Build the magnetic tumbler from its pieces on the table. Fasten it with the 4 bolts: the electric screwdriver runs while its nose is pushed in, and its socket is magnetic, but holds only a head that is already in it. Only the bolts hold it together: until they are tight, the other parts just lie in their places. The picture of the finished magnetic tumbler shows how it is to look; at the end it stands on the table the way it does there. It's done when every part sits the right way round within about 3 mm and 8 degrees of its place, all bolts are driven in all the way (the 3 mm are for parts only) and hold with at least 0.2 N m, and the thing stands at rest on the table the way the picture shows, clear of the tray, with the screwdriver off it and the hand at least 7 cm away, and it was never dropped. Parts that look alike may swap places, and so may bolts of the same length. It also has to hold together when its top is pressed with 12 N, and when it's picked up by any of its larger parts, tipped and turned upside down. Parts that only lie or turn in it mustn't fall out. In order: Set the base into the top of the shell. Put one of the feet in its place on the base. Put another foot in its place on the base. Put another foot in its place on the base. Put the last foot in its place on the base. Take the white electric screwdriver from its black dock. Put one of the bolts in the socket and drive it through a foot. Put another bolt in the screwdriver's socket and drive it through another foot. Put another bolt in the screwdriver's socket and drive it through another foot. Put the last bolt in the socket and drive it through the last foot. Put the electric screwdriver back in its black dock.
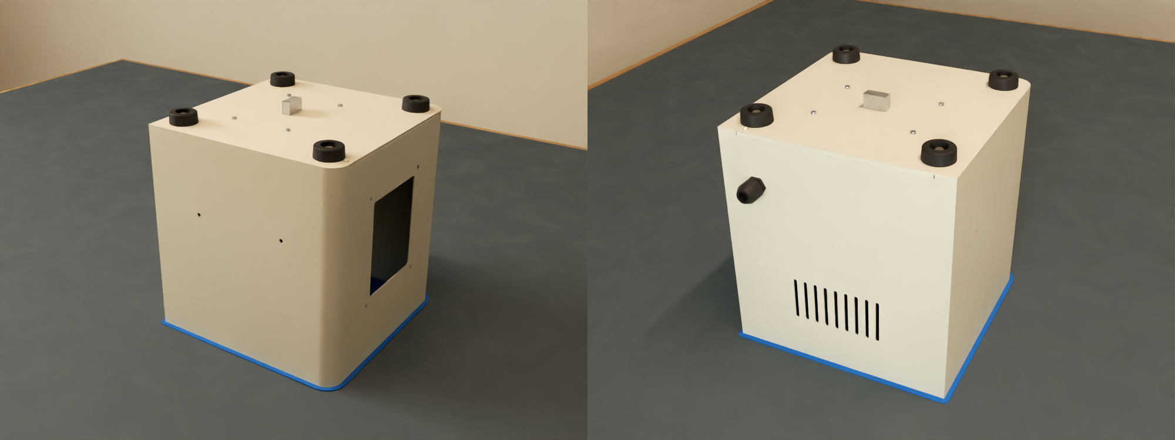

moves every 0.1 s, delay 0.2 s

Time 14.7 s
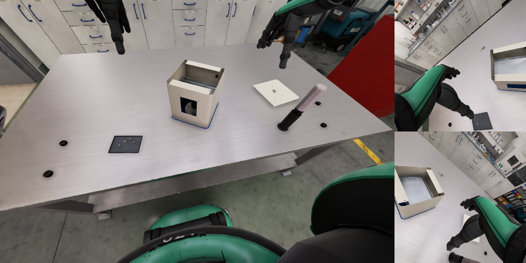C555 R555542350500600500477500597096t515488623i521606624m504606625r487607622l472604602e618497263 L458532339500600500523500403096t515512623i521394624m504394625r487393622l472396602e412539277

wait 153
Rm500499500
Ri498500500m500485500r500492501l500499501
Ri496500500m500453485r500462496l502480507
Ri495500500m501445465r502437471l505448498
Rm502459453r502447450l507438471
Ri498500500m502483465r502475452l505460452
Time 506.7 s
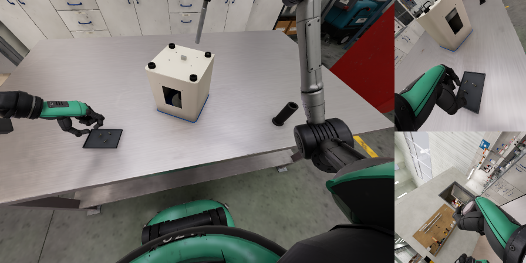C557 R497490337412476459464476590000t536565602i520536571m505535571r491531569l479528567e584571291 L417597310509599491434500425004t517467606i518439608m506457574r490459566l479461559e376537217

R498505475502499505500 L501500498499472499500
R498507475502499505500 L501503498499472499500
R499508476502499505500 L500505499500472499500
R499510477502499505500e497518479 L500505499500473499500
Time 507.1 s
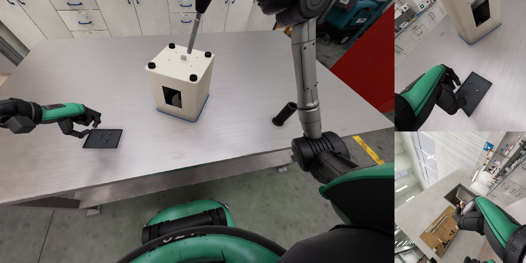C557 R496493325415469457466470589000t536565602i520536571m505535571r491531569l479528567e584578284 L417598309514599496475499403004t517467606i518439608m506457574r490459566l479461559e376534210

R499512477502498505500 L500505499500473499500
R499513477502498505500 L500505499500472499500
R499514478502499505500 L501506499500472499500
R498515479502499505500 L501506499500472500500
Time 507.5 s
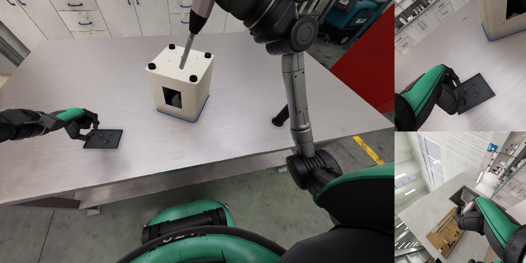C557 R496498317418464455467467588000t536565602i520536571m505535571r491531569l479528567e582586274 L417600309516599501510499401004t517467606i518439608m506457574r490459566l479461559e376534209

R498516481502499505500 L500506499500472500500
R499516484502499505500 L500505499501472499500
R499515486502499504500r498509477 L500505499501472499500
R499514488502499503500 L501505499501473500500e503513520
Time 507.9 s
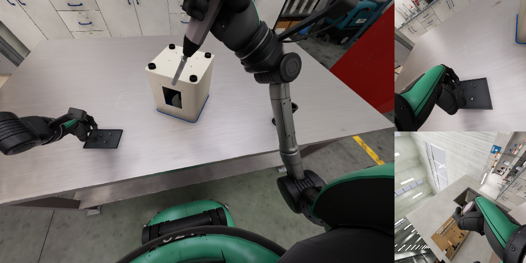C557 R496504309421458454469462587000t536565602i520536571m505535571r491531569l479528567e576595261 L417603309515599508549500413004t517467606i518439608m506457574r490459566l479461559e376538212

R500513490501499503500 L501506499500474500500
R500512492501499502500 L501505500500476500500
R499510494 L501505500500480500500
R499508495501499501500e497502488 L500504500500485500500
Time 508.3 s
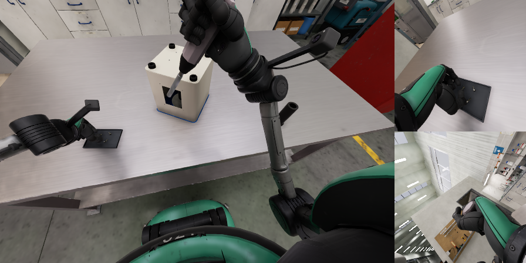C557 R496510305424455453471460587000t536565602i520536571m505535571r491531569l479528567e571599251 L417605309511598515578500438004t517467606i518439608m506457574r490459566l479461559e378544220

R499506497501500501500e501500492 L500503499500490500500
R499503498m500506482e505499498 L501502499500495500500
R500502499i501506482e507499502 L500502500
R500500500
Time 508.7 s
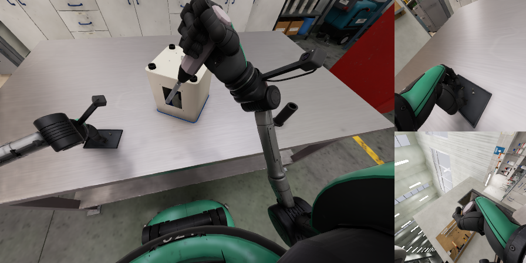C557 R496514303425454453471459586000t536565602i520536571m505535571r491531569l479528567e571599247 L417607309509598517588500452004t517467606i518439608m506457574r490459566l479461559e379547225

hold
hold
hold
hold
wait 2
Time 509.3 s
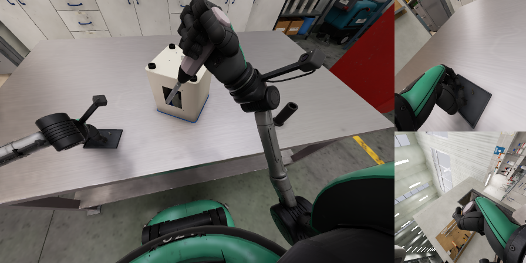C557 R496514303425454453471459586000t536565602i520536571m506535571r491530569l479528567e572599248 L417607309509598517588500452004t517467606i518439608m506457574r490459566l479461559e379547225

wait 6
Rr499509477
hold
hold
hold
hold
L499500500500499500500
Ri500506482m499506482 L498500500500498500500
L498501500500497500500
L498502500
L499503500
L500503499
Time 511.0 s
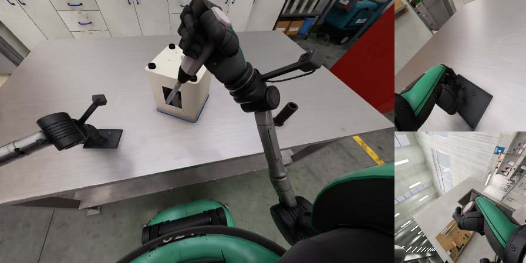C557 R496514303425454453471459586000t536565602i520536571m505535571r491530569l479528567e571599248 L416608310508598517589500454004t517467606i518439608m506457574r490459566l479461559e380548225

L500502499
L500502500
L500502500
L500503500
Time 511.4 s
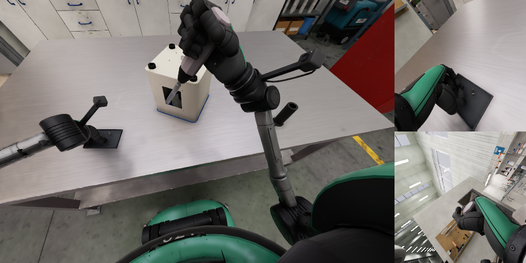C557 R496514303425454453471459586000t536565602i520536571m505535571r491530569l479528567e571599248 L416609310508598517589500454004t518467606i518439608m506457574r490459566l479461559e380548225

L500500500
L500498500
hold
hold
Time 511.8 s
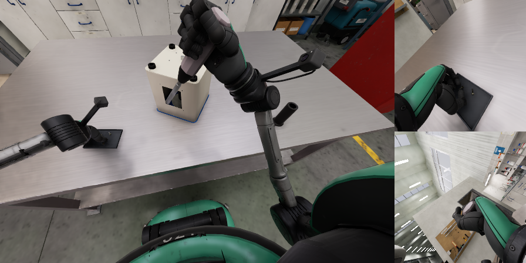C557 R496514303425454453471459586000t536565602i520536571m505535571r491530569l479528567e572599248 L416609310508598517589500454004t518467606i518439608m506457574r490459566l479461559e380548225

Rr498509477
Ri501506481
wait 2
L500500499
L500502499
L500503500
L500502500
hold
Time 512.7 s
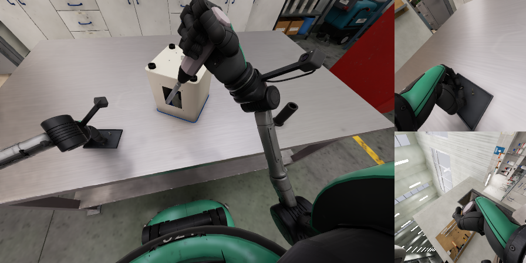C557 R496514303425454453471459586000t536565602i520536571m505535571r491530569l479528567e571599248 L416609310508598517589500454004t518467606i518439607m506457574r490459566l479461559e380549225

Lt500500501
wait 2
Lt500499501i500502501
Lt500499500i500501500
Lt500496499i500504499m500500498r500500499l500500499
Rm500506482 Lt501494497i501506497m500500497r500500497l500500497
Lt500494497m500500497l501500497
Li501504498m500500497r500500497
Ri501506482 Lt500497500m500500497r500500497l501499498
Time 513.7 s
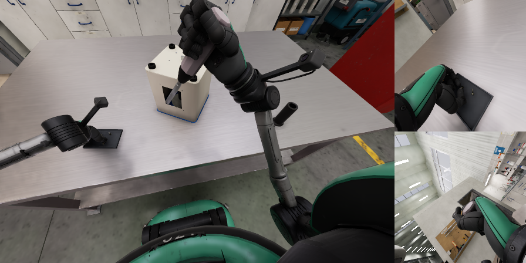C557 R496514303425454453471459586000t536565602i520536571m506535571r491530569l479528567e572599248 L416610310508598517589500454000t518461604i519445605m507457571r490459563l479461557e380549225

Li500502500m500500497l500500498
Lm500500497r500500497l500500498
Lt500500501i500501501m500500497l500500498
Lm500500497r499499497l500499498
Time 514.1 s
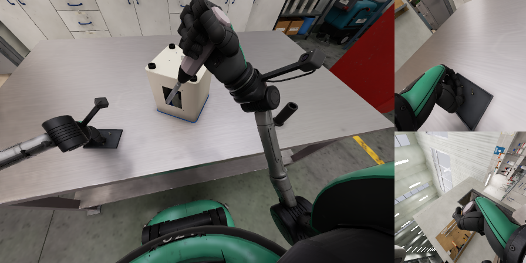C557 R496514303425454453471459586000t536565602i520536571m506535571r491530569l479528567e571599248 L416610310508598517589500454000t518459604i519446606m507457568r491460561l479461555e380549225

Lt500499500i500501500m500499498
Lt500501501i500499501l500499500
Lt500502501m500500503r500500502l500500502
Lm500500505r500500504l500500503
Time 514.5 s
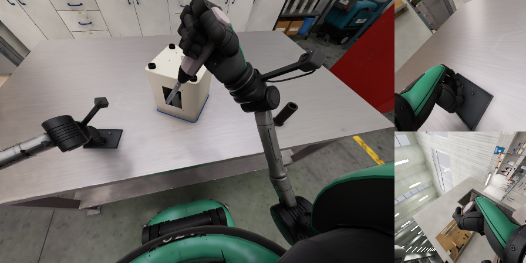C557 R496514303425454453471459586000t536565602i520536571m506535571r491530569l479528567e571599248 L416610310508598517589500454000t518460605i519446606m507456565r490459558l479460552e380549225

Rr499509477 Lm500500506r500500504l500501504
Lr500500504
Lm500500503l501501502
hold
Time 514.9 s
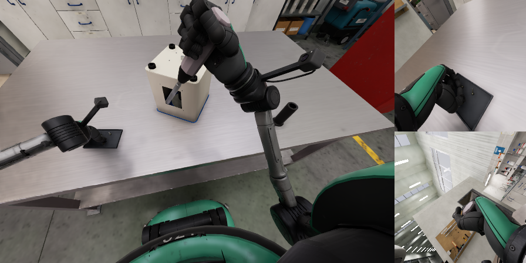C557 R496514303425454453471459586000t536565602i520536571m506535571r491530569l479528567e571599248 L416610310508598517589500454000t518461605i519446606m507456571r490459563l478461557e380549225

Rm499506481 Lt500499500
Lt500497499i500502499m500500499r500500499
Lt500495498i500504498m500500497r500500497l500499498
Lt500495498
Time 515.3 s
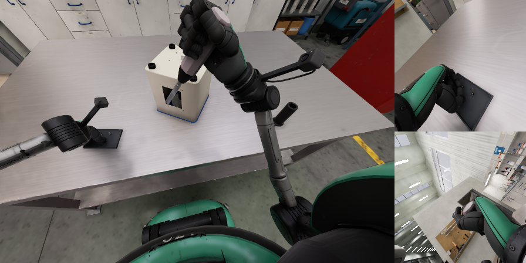C557 R496514303425454453471459586000t536565602i520536571m505535571r491530569l479528567e571599248 L416610310508598517589500454000t518460605i519446606m507456571r490459563l479461557e380549225

Li501505498m500500497r500500497l501499498
Lm500500497r500500497l501499498
Lm500500497l500499498
Lm500500497r500499497l500500498
